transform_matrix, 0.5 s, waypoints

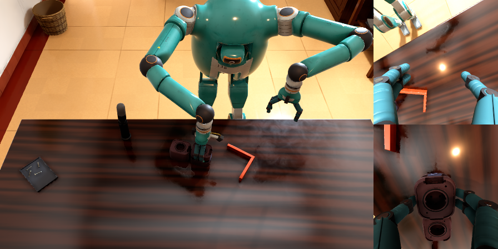R 576 -151 828, 0 0 -100, 96 -27 0, 69, tips 0 -44 145, 12 43 146, -12 43 147. L 436 201 913, 0 0 -100, 49 87 0, 101, tips 0 60 146, 12 -59 147, -12 -59 147. Base. Camera 1345 -216 1935, -64 0 -77, -1 100 1
right matrix: 0.266 0.964 0.001 0.576 0.964 -0.265 -0.004 -0.151 -0.004 0.002 -1.000 0.828; gripper: 0.069; thumb: 0.000 -0.044 0.145; index: 0.012 0.043 0.146; middle: -0.012 0.043 0.147
left matrix: -0.874 0.485 0.001 0.436 0.485 0.874 0.002 0.201 0.000 0.002 -1.000 0.913; gripper: 0.101; thumb: 0.000 0.060 0.146; index: 0.012 -0.059 0.147; middle: -0.012 -0.059 0.147
base: 0.000 0.000 0.000

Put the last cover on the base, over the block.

right matrix: 0.274 0.962 0.014 0.576 0.962 -0.274 -0.001 -0.150 0.003 0.014 -1.000 0.826; gripper: 0.055; thumb: 0.000 -0.036 0.145; index: 0.012 0.037 0.147; middle: -0.012 0.037 0.147
left matrix: -0.874 0.487 -0.001 0.436 0.487 0.874 0.001 0.201 0.001 0.001 -1.000 0.913; gripper: 0.102; thumb: 0.000 0.059 0.146; middle: -0.012 -0.057 0.147
